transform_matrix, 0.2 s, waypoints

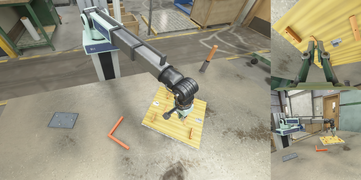R 809 329 95, 6 21 -97, -95 -28 -12, 6. Base. Camera 1029 27 670, -61 16 -77, 26 96 -1
matrix: 0.299 -0.952 0.064 0.809 -0.936 -0.280 0.213 0.329 -0.185 -0.124 -0.975 0.095; gripper: 0.006
base: 0.000 0.000 0.000

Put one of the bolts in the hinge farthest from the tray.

matrix: 0.609 -0.792 0.042 0.827 -0.790 -0.600 0.126 0.388 -0.074 -0.110 -0.991 0.085; gripper: 0.004
